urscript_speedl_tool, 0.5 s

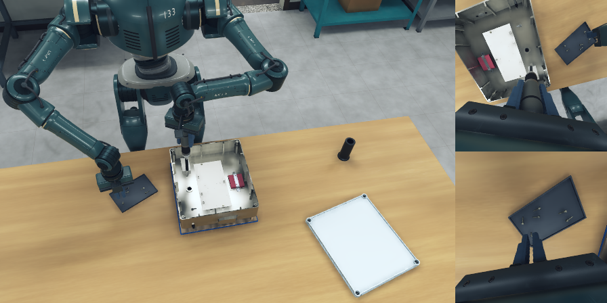R -324 1169 714, 2 100 -1, 94 -1 34, 8. L -97 989 813, 0 100 -1, -95 0 31, 30. Base. Camera 1978, 3 79 62, 100 -4 0

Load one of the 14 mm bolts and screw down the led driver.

speedl(in_tool([0.000, -0.001, 0.017, 0.02, 0.03, 0.01]), a=5) # right
rq_move(234) # right
speedl(in_tool([-0.001, -0.001, 0.010, 0.00, 0.00, 0.00]), a=5) # left
rq_move(255) # left
set_base([0.000, 0.000, 0.000])
